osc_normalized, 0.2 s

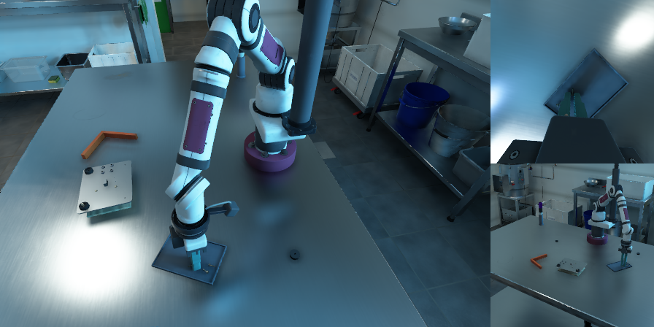R 268 340 16, 7 1 -100, 15 -99 0, 6. Camera 218 646 588, -15 -72 -68, -98 20 0

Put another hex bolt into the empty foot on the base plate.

[0.000, 0.000, 0.006, 0.000, 0.000, 0.000, 1.00]
